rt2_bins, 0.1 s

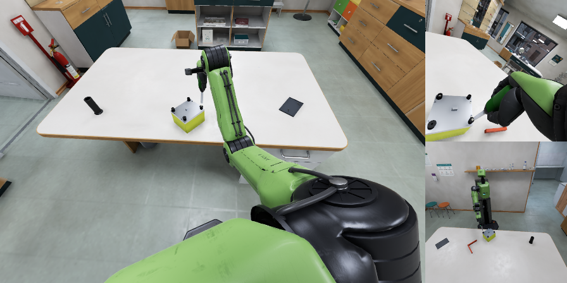R 668 -205 1025, 19 0 -98, 97 -17 18, 28, tips 16 24 124, 24 67 126, 6 67 125, -10 43 56. Base. Head -22 56. Camera 116 -27 1435, 52 -21 -83, -38 -93 0

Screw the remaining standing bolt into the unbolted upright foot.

0 128 129 126 128 128 128 221 128 128 128 128 128 128 128 128 128 128 128 128 128 128 128 128 128
